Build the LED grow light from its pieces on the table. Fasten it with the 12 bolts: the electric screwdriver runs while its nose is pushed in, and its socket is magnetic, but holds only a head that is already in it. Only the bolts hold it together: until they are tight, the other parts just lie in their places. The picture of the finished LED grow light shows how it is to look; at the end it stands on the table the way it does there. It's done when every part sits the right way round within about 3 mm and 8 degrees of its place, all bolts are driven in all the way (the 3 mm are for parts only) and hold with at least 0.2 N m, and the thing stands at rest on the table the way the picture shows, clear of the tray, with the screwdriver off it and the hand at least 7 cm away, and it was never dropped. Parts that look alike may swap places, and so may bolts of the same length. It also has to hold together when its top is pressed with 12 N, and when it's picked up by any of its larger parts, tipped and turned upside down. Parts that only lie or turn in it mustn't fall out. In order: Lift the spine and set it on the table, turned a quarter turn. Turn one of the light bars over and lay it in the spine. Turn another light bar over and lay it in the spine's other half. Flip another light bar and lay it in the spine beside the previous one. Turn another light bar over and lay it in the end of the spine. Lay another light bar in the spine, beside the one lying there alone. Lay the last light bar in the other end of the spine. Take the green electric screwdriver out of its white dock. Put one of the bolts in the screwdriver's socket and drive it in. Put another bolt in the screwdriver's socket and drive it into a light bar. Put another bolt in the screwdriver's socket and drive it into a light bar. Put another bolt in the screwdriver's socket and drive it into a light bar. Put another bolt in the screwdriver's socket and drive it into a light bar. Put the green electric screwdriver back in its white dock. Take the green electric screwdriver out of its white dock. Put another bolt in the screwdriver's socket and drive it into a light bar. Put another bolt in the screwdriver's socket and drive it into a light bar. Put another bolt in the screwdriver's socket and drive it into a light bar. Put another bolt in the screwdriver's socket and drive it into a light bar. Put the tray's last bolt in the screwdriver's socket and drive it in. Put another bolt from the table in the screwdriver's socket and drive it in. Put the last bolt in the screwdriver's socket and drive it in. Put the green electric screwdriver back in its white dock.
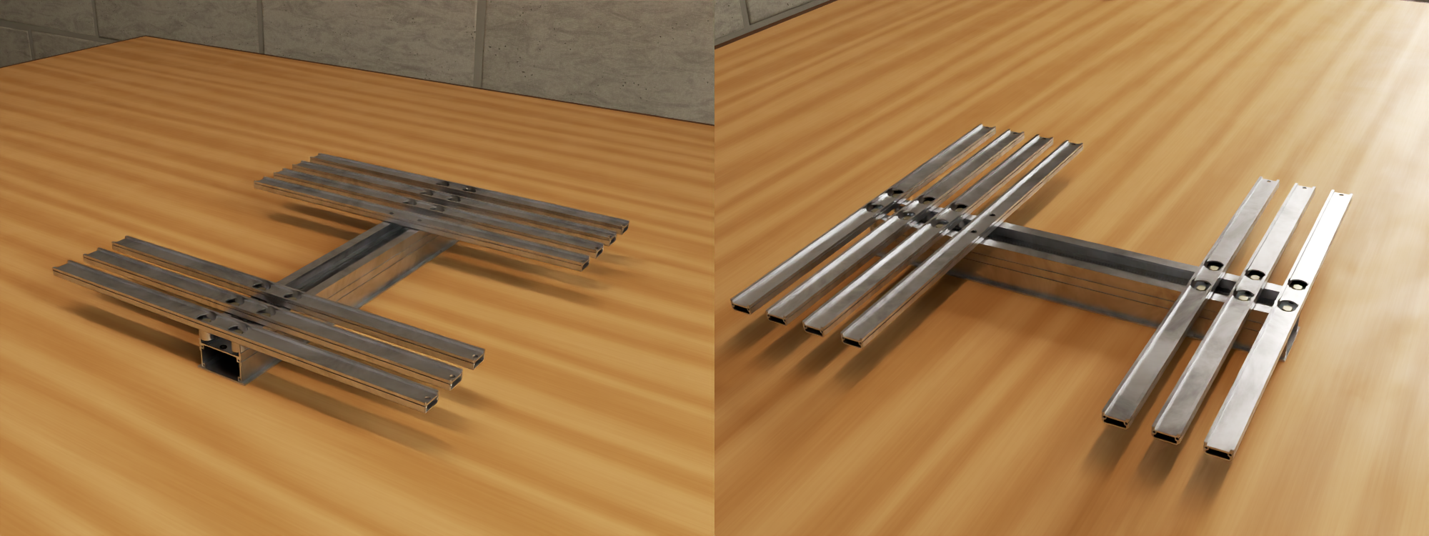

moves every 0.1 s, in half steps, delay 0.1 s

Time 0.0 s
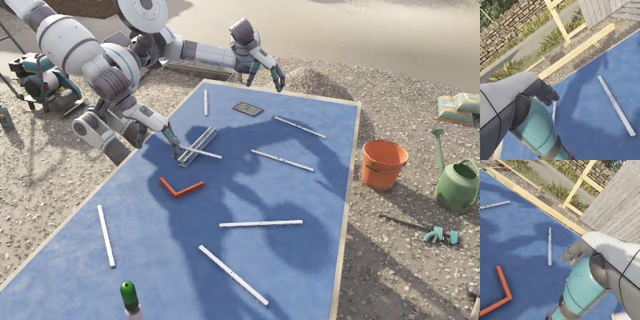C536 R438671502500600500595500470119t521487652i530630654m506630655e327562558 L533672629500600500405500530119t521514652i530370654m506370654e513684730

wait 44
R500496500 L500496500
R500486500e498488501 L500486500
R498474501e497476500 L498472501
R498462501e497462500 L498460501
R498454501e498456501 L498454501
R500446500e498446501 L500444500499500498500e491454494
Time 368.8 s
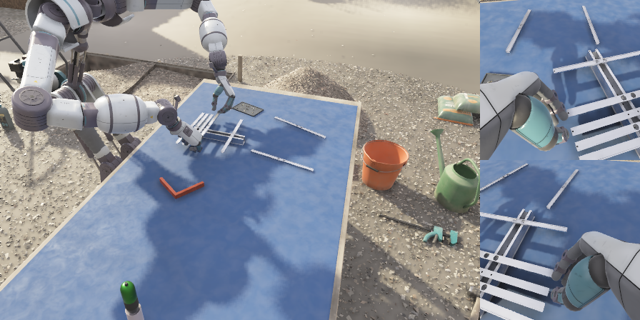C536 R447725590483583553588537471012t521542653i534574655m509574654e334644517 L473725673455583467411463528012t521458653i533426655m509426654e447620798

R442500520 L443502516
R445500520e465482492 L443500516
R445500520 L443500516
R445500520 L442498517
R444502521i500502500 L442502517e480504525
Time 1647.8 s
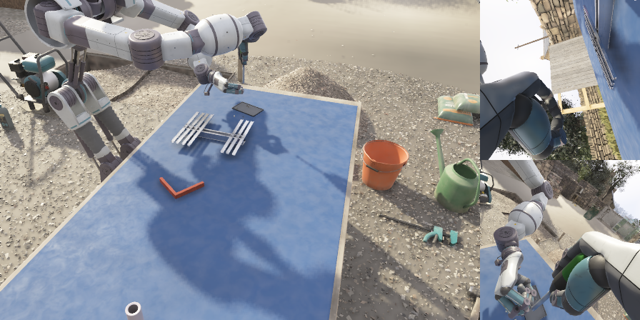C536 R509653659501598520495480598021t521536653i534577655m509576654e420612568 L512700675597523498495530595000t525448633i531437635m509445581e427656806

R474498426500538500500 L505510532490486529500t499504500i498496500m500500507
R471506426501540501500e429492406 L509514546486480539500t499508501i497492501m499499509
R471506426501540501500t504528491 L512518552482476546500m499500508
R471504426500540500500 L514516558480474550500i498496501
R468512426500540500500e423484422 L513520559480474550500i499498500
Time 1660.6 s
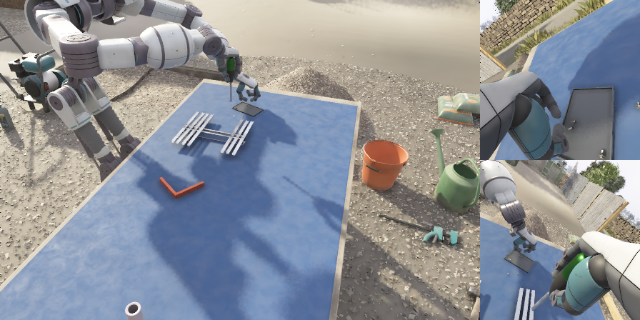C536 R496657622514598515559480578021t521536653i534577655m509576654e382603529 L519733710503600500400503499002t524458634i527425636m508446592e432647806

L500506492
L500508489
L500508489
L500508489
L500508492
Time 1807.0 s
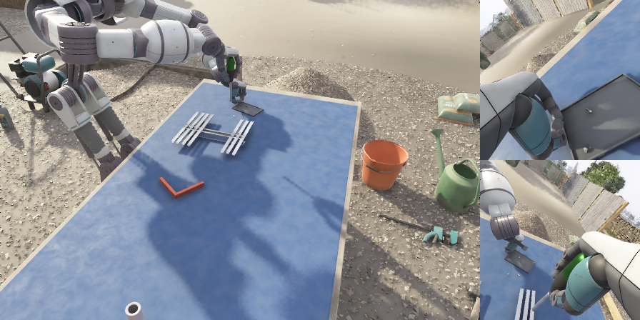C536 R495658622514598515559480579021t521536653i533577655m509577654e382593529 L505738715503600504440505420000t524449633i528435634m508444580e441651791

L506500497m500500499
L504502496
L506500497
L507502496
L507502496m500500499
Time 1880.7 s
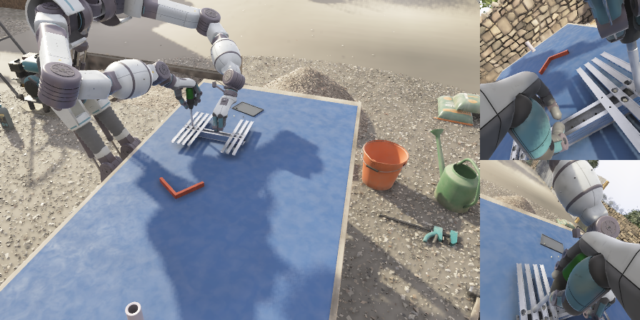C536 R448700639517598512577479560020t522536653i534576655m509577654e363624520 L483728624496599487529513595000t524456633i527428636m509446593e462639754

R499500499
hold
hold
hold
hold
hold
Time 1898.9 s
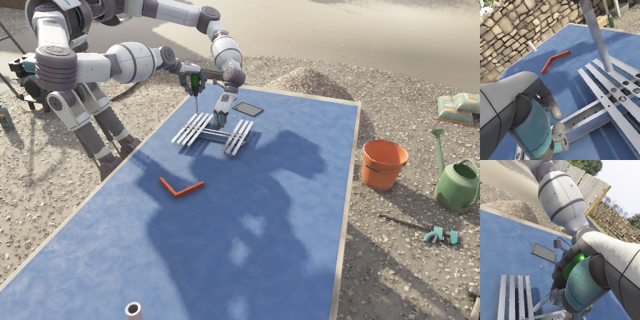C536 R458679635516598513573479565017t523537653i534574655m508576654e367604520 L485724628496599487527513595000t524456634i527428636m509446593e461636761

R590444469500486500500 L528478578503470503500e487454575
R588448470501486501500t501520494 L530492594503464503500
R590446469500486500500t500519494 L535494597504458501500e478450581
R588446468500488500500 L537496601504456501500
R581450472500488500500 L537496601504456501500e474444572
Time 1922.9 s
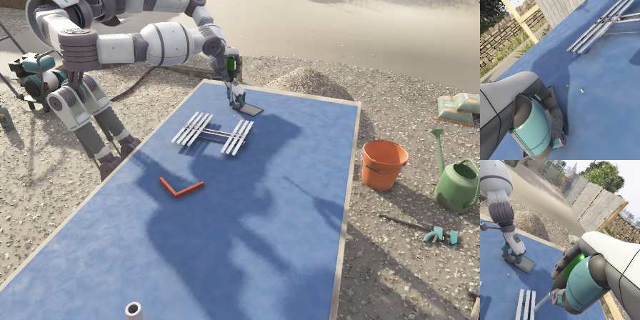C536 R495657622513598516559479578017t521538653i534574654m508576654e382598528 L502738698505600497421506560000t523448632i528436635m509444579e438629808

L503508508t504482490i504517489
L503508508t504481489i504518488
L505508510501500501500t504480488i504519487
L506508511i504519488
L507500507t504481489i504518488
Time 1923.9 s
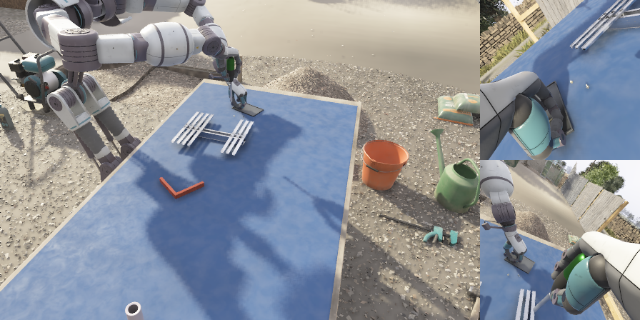C536 R495657622513598516559479578017t521538653i534574654m508576654e382598528 L504739701504600497421505560000t523448632i528436635m509444579e437629809

Rm500485493 L497492497t504481489i504518488
Rt502529489 L499490499t504482489
L502484504t504486492i503513491m500500502
L507478510t502494497i501505497m500502508
L513476518t501504500i499495500m500501509
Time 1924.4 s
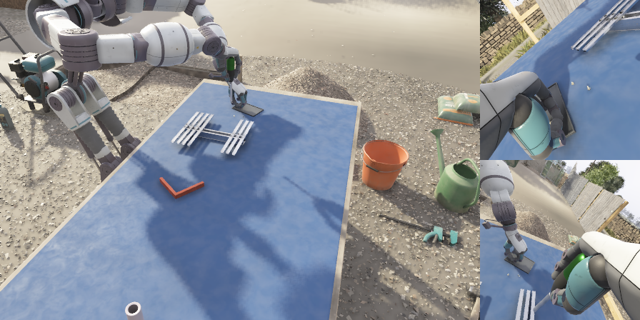C536 R495657622513598516559479578017t521538653i534574654m508576654e382598528 L505736702505600497421505561000t523449632i528435635m509445582e437627810

L519478523t501507501i499493500m500500508e495476509
L516484524m500500504
L513488515t500504501m499500503
L503498508m499500503
L503498503
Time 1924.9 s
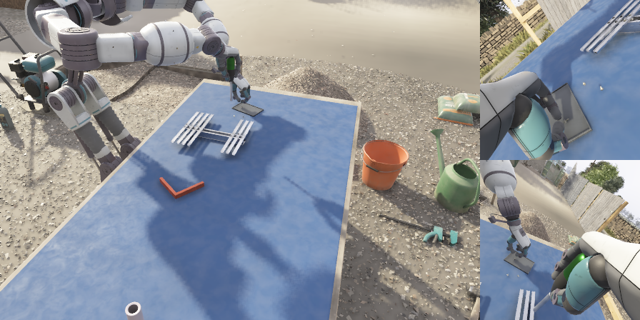C536 R495658623513598516559480578017t521538653i534574654m508576654e382598529 L508733706504600497421505561000t524455633i527428635m508446591e436623811

Lm500500502
hold
hold
hold
hold
hold
hold
hold
hold
Rt503529489
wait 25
Rt503530489
hold
hold
hold
hold
hold
hold
hold
hold
hold
hold
hold
hold
hold
hold
hold
hold
hold
hold
hold
hold
hold
L503500500500496500500
L506500500500492500500i500499500
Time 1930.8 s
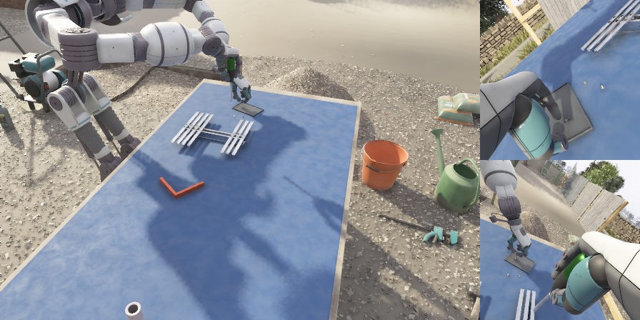C536 R495657622513598516559479578017t521538653i534574654m508576654e382598529 L508732706504600497420505560000t524456633i527428635m508446592e436623811

L508502500500488500500
L513502501501484501500
L514502502500482503500
L514500502500482503500
L510502501500486500500
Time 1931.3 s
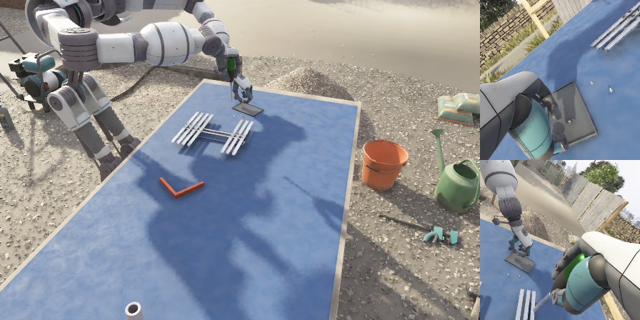C536 R495657622513598516559479578017t521538653i534574654m508576654e382598529 L512733707503600498413504549000t524456633i527427635m508446593e436626810

hold
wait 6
Ri497486495
hold
hold
hold
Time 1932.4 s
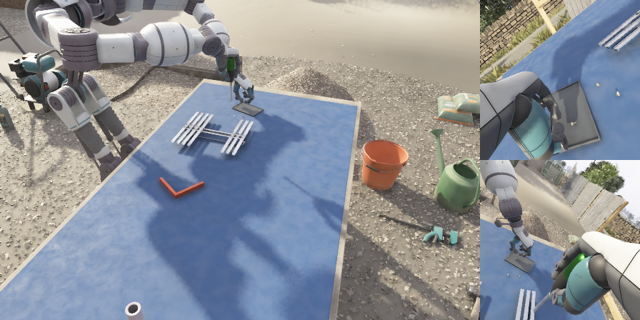C536 R495657622513598516559479578017t521538653i533574654m508576654e382598529 L512733707504600498411504546000t524456633i527427635m508446593e437627810

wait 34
Rt504529490
hold
hold
hold
hold
hold
hold
hold
hold
Rt503529489
L499502499
L497504497
Rt503530489 L496506493
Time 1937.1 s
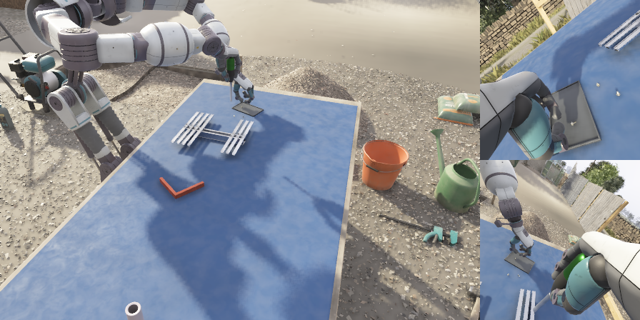C536 R495657622513598516559479578017t521538653i533574654m508576654e382598529 L512733706504600498411504546000t524456633i527427635m508446593e437627809

L494506492501498501500
L494506492
L494506492500498500500
L495508490e507502493
L494508489500498500500
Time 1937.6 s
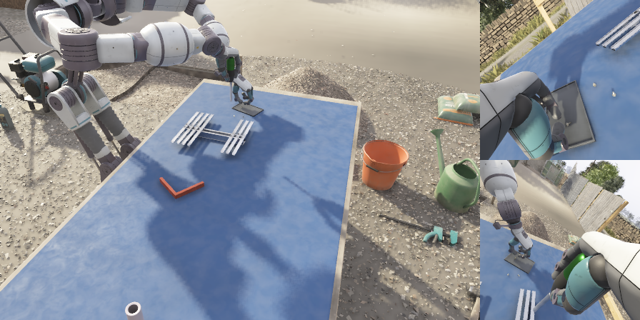C536 R495657622513598516559479578017t521538653i533574654m508576654e382598529 L511735704503600498411504545000t524456633i527427635m508446593e438628808

L495506490
L494506492
L496508493500498500500
L497510494
L499510499
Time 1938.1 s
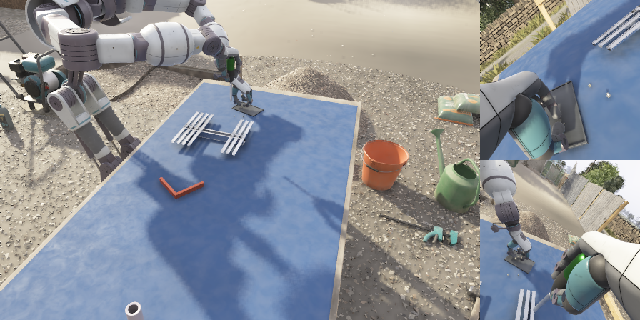C536 R495657622513598516559479578017t521538653i533574654m508576654e382598529 L510737702503600498410503544000t524456633i527427635m508446593e439630806

L500508500
hold
L500502500
L500504500
hold
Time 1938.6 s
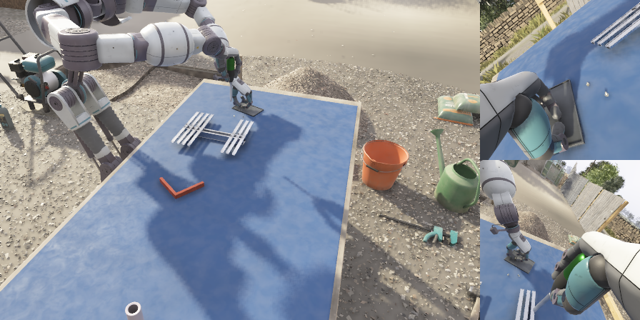C536 R495657622513598516559479578017t521538653i533574654m508576654e382598529 L510738702503600498410503543000t524456633i527427635m508446593e439630806

L500504500
Rt502530489
L499504501
L499504501
L499504501
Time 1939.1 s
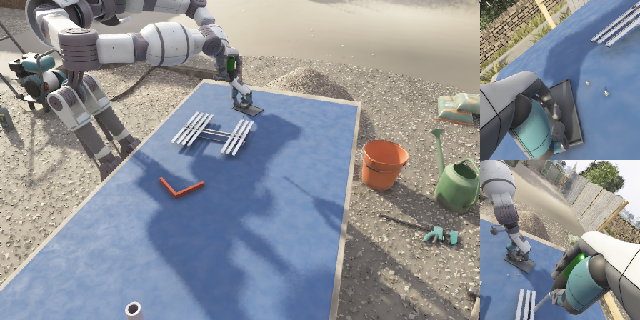C536 R495657622513598516559479578017t521538653i533574654m508576654e382598529 L510739702503600498410504543000t524456633i527427635m508446593e439631806

L500506500
Lt500501500
L500500500
Li499500501
hold
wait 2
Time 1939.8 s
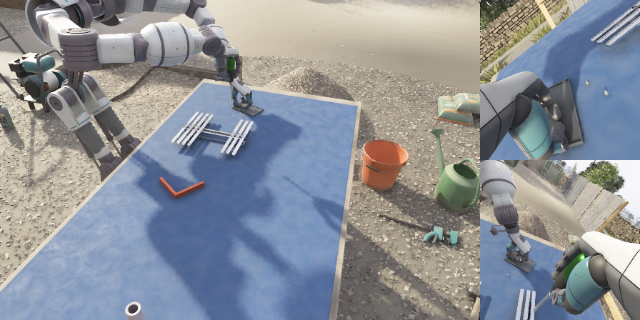C536 R495657622513598516559479578017t521538653i533574654m508576654e382598529 L510739702503600498410504543000t524456633i527427635m508446593e439631806

Li499499501
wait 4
L499502501
L499504501t500499500i500501500
Lt500495500i500505500
hold
Lt500496500i500505500
Lt500496500i500504500
hold
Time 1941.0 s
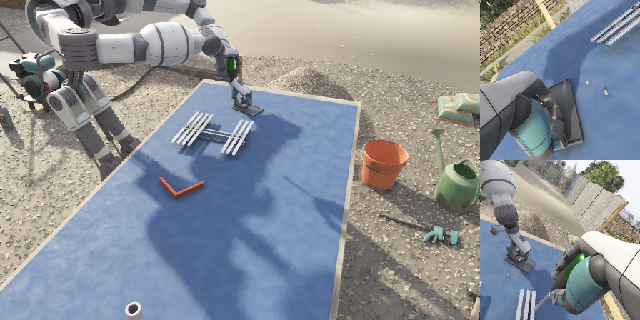C536 R495657622513598516559479578017t521538653i533574654m508576654e382598529 L510739702503600498410504543000t524451633i528433635m508446593e439631806

Lt500499499i500501500m500500499
Lm500500497
Lt500499499i500502499m500500496
Lm500500496
Lm500500497
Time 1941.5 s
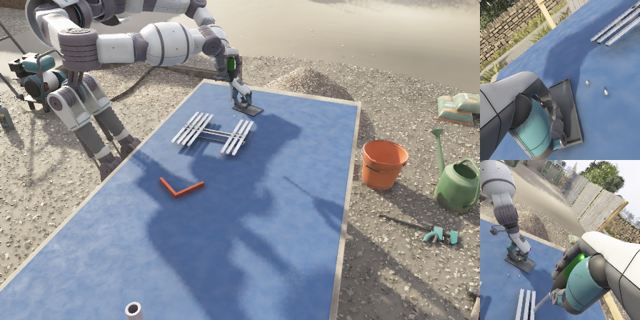C536 R495657622513598516559479578017t521538653i533574654m508576654e382598529 L510739702503600498410504543000t524450632i528434635m508446588e439631806

Lm500500498
hold
Lm500500499
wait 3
Lt501498499i501503499m500500499
hold
Lm500500498
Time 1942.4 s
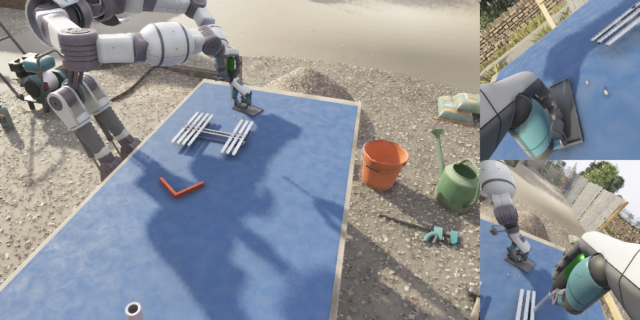C536 R495657622513598516559479578017t521538653i533574654m508576654e382598529 L510739702503600498410503543000t524450632i528435635m509446586e439631806

L500500500
L500498500
L500496500
L500492500
L499490499
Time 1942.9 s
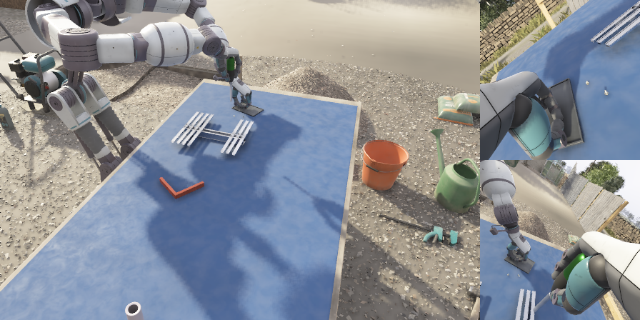C536 R495657622513598516559479578017t521538653i533574654m508576654e382598529 L510739702503600498410503543000t524451633i528435635m509446584e439631806

L499490499
L500490500
L500490500
hold
hold
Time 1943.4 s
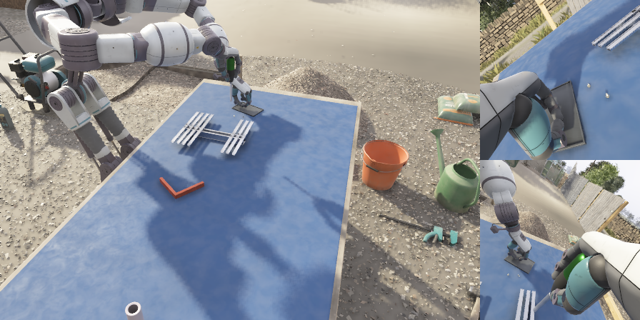C536 R495657622513598516559479578017t521538653i533574654m508576654e382598529 L510736702503600499410503543000t524451633i528435635m509446584e439630807

L500500500
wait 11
L500498500
L500492500
R500498503500498500500 L500482500501500499500
R502498507500494500500 L499472499501502499500
R505496515500488500500 L498464493504504493500
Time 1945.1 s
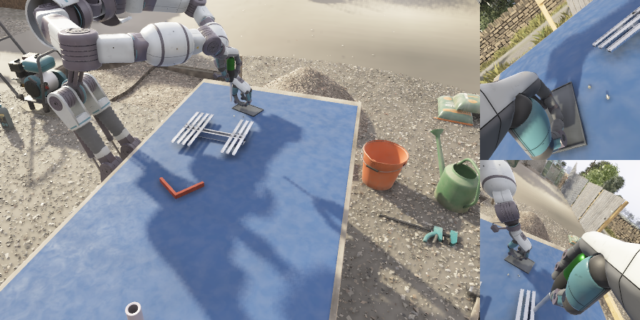C536 R495657623513598516558479579017t521538653i533574654m508576654e383598529 L509733702504600499410504544000t524451633i528435635m509446584e438629808

R511496524500482500500 L498456487507508484500
R517494535500474500500 L496456477511514474500
R520492543500468500500 L496458472516520466500e503500497
R521490553500462500500 L495462465520524456500
R523490554500460500500e567520555 L496460461523526450500
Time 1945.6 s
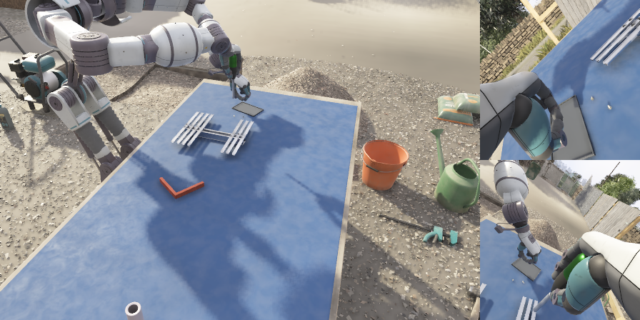C536 R499656632509598519537479590017t521538653i533574654m508576654e393605536 L510722697528596508420519557000t524450633i528435635m509446584e438628808

R523492554500460500500 L493464458524528448500t501498500
R523490554500460500500 L494464456522530447500e509518481
R523490554499460501500 L493466458522530447500
R526488554499460501500 L495468459522528447500i500503498
R524494559499462501500e566506584 L495470462524528448500
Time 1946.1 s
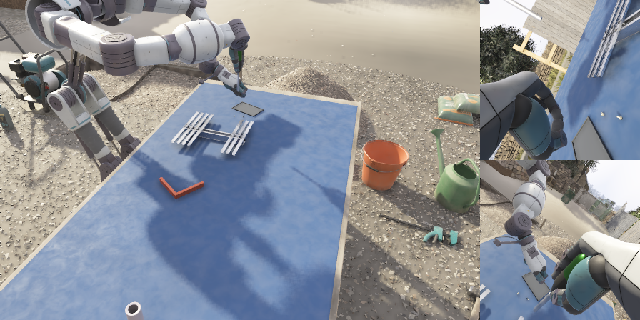C536 R504654644503598521507479598017t521538653i533574654m508576654e410609554 L510713687566574512446535577000t525450633i528435635m509446584e440633804

R522498564500466500500 L497470462524528446500t500498499
R518500572500474500500e553500580 L498470465522528447500e508514486
R514506579500480500500 L496472463521528448500
R512510577499488499500 L499472466520526453500
R508518571e527504553 L501480473517522461500
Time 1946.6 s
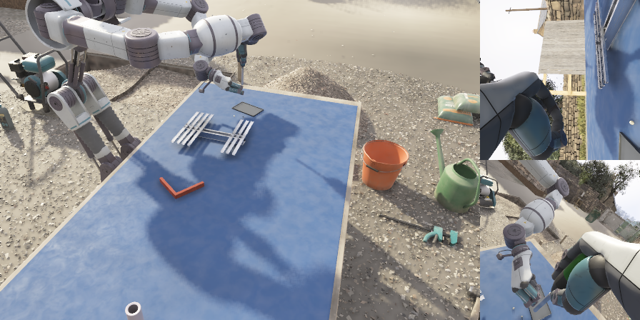C536 R509654662497598521482478596017t521538653i533574654m508576654e423611573 L511703677593536504483534592000t525450633i528435635m509446584e442637800

R504520554 L501486482513516471500
R502518535 L501488487509510481500
R501518517500500500500 L498498493505506491500
R500510506
R500502500
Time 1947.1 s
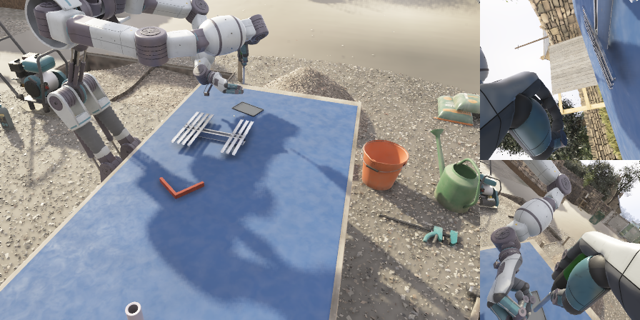C536 R510659672497598520481479596017t521538653i533574654m508576654e426613579 L511699673598518496499527596000t525450633i528435635m509446584e442637799

hold
hold
hold
R500498500
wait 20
R500502500
R497508500
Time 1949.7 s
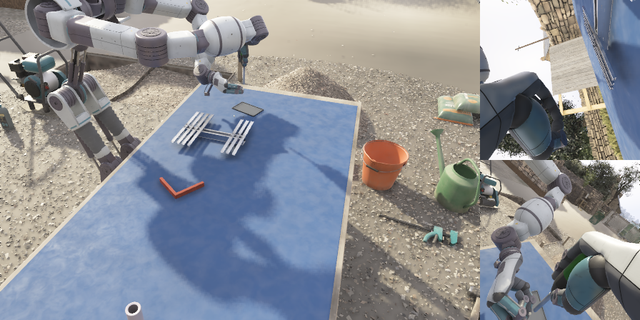C536 R510660673497598521481479596017t521538653i533574654m508576654e426613579 L511699673598518496499527596000t525450633i528435635m509446584e442637799

R497516500
R496520499
R497520497e500506497
R499516499
R500508500 L500498500
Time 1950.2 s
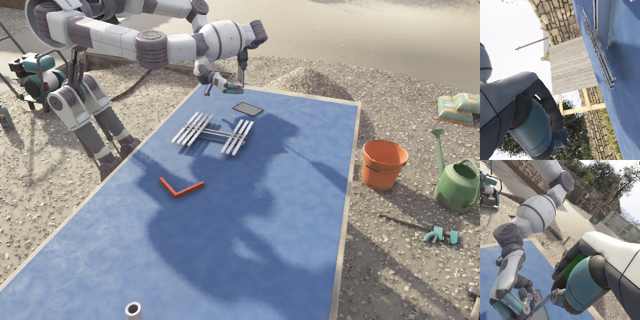C536 R509665672497598521481479596017t521538653i533574654m508576654e425615579 L511699673598518496499527596000t525450633i528435635m509446584e442637799

R499504501
hold
hold
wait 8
R500500500
hold
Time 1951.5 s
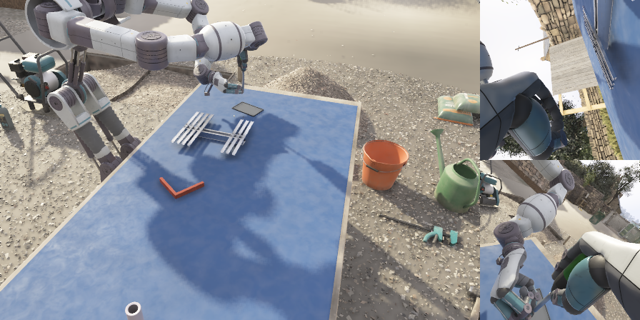C536 R509666673497598521481479596017t521538653i533574654m508576654e425616579 L511699673598518496499527596000t525450633i528435635m509446584e442637799

hold
R500498500
R500500500
hold
hold
R501500501
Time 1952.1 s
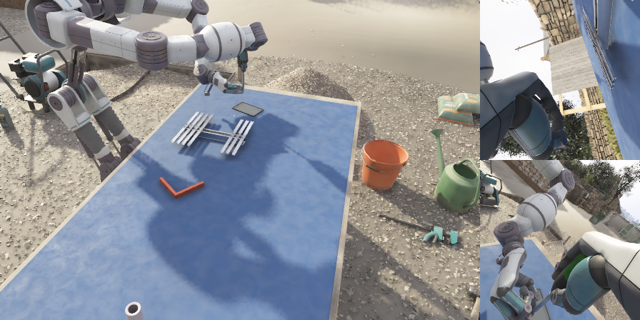C536 R509666673497598521481479596017t521538653i533574654m508576654e425616579 L511699673598518496499527596000t525450633i528435635m509446584e442637799

hold
R500498500
hold
hold
hold
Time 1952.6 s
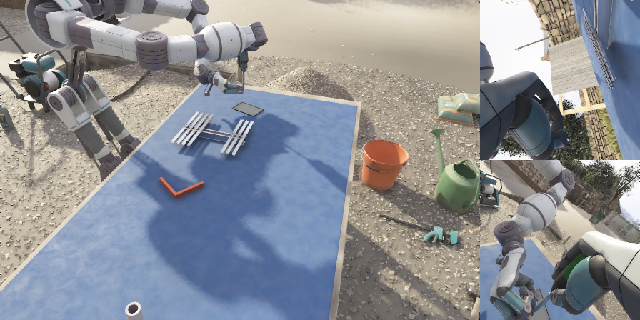C536 R509666673497598521481479596017t521538653i533574654m508576654e426616579 L511699673598518496499527596000t525450633i528435635m509446584e442637799

hold
Li501504498
hold
Ri498487495
hold
hold
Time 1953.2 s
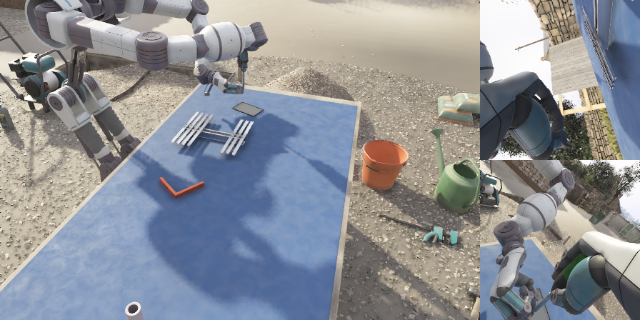C536 R509666673497598521481479596017t521538653i534574654m508576654e426616579 L511699673598518496499527596000t525450633i528435635m509446584e442637799

hold
Rm500484492
R497500500500506500500
R497500500500518500500i497487495
R497500500500528500500
R497498500500532500500m498484493
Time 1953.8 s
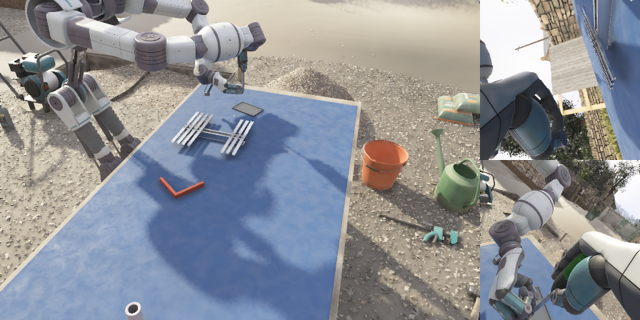C536 R509667673499598520492480598017t521538653i534574654m510577654e424616575 L511699673598518496499527596000t525450633i528436635m509446584e442637799

R497498500500532500500
R496498502500532500500t503530489e478482460
R497498500501534499500m500484492 Li500503498
R497496500501534499500i497486495e479470464
R497498500503532500500
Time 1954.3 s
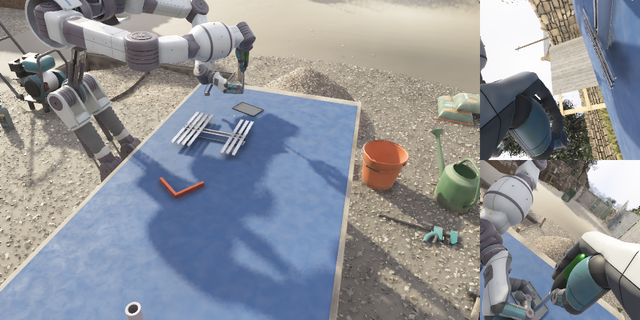C536 R509667673505598520522480595017t521538653i533574654m510577654e418612565 L511699673598518496499527596000t524450633i528436635m509446584e442637799

R499498501500532500500
R499500501500534500500i498486495e487452479
R497498503500534500500
R497496503500532500500
R497498503500532500500e494422500
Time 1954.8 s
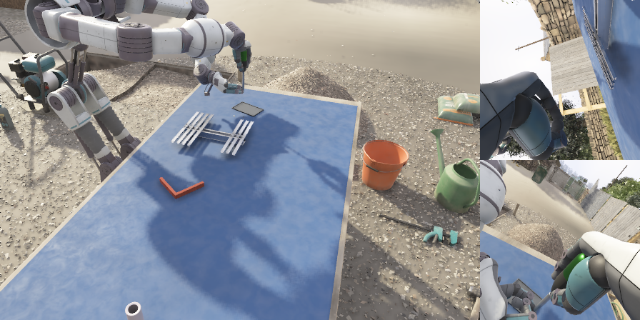C536 R509667673510598518546480586017t521538653i534574654m510577654e415600561 L511699673598518496499527596000t524450633i528436635m509446584e442637799

R497498503499532499500
R499496504499534499500m498484493
R497496503500532500500
R497496503500530500500t504530489e501414534
R497498500500530500500e501456520 Le500502500
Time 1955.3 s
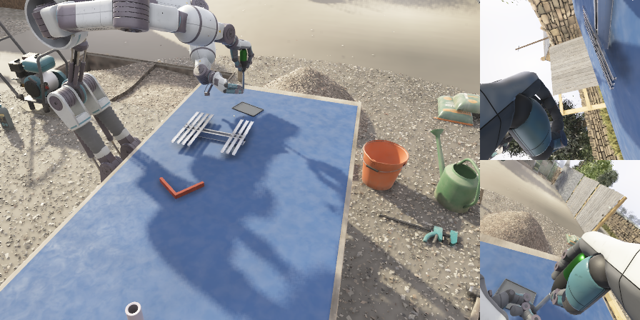C536 R509667674515598514570480569017t521538653i534574654m509577654e415576567 L511700673598518496499528596000t524450633i528436635m509446584e442637800

R499502501500532500500
R504486501500532497500
R496510502499532501500
R499504504500534500500e508534497
R502496504500534500500
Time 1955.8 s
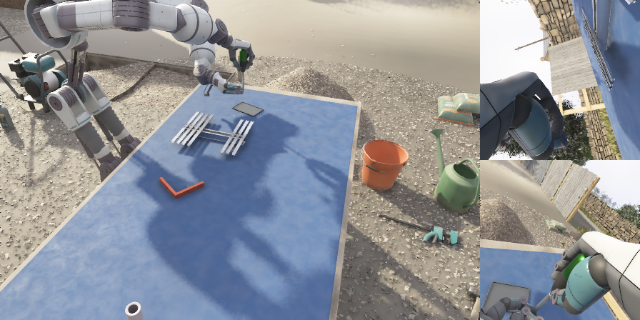C536 R509666674519598510586479546017t521538653i534574654m509577654e416580566 L511699673598518496499527596000t524450633i528436635m509446584e442637800

R499500504500532500500
R499498504499532499500
R499500501499534499500
R499502501499534501500e515508525
R500502503499532501500
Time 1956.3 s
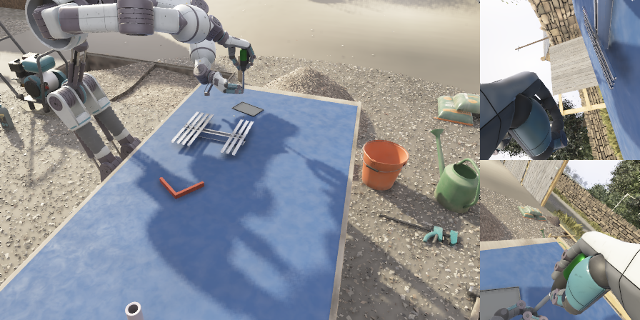C536 R509666674520598504596479519017t521538653i534574654m509576654e419584569 L511699673598518496499527596000t524450633i528436635m509446584e442637800

R502500504499532499500 Lt500498499
R499508504499534501500e521504533
R500502503499534501500
R500498503497532500500 L500496500
R500498503499532499500
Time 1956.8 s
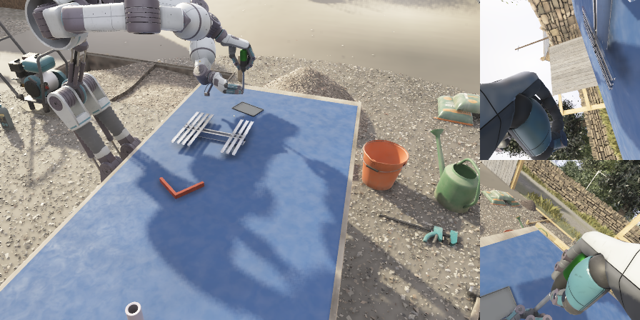C536 R510667674520598499598479494017t521538653i534574654m509576654e423585577 L511699673598518496499527596000t524451633i528436635m509446584e442637800

R499500501497530500500e517498538
R499502501499518501500
R500498500
R499498499
R499494499
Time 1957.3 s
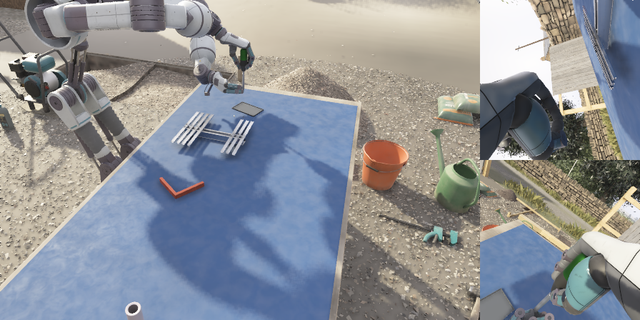C536 R510666674520598496596480481017t521538653i534574654m509576654e425585581 L511699673598518496499527596000t524450633i528436635m509446584e442637799

R499490501 Lt500497499i500502499
R499486501 Lt500496498
R500476500 Lt500495498i500503499m500499499
R499472499e496478499 Lt501495498m500499497
R499474499 Li501504498
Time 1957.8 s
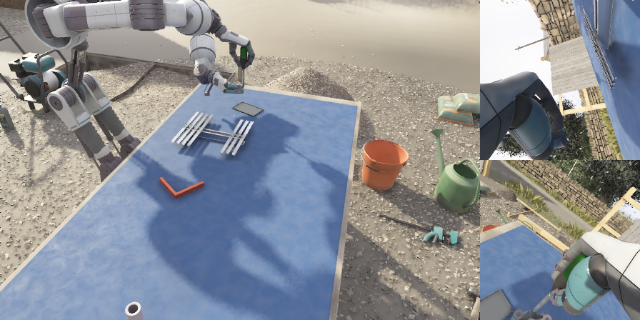C536 R510662674520598496596479481017t521538653i534574654m509576654e424582581 L511699673598518496499527596000t524450633i528436635m509445582e442637800

R499480501 Li501503499m500500498
hold
R500494500 L500500500
Lt500496498i500502499m500500501
Lm500500502
